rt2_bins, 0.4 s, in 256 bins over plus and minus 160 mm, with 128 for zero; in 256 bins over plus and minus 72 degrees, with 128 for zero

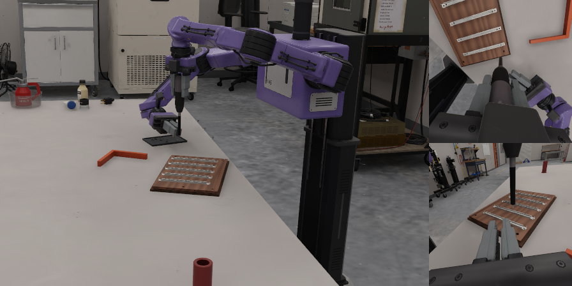R 455 -137 86, -17 97 -17, 98 19 9, 10. L 470 -63 245, 0 0 -100, 57 -82 0, 32. Base. Camera 1130 1771 667, -38 -88 -29, -92 39 4

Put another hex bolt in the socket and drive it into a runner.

0 112 80 117 69 97 157 228 144 137 96 128 128 128 196 128 128 128
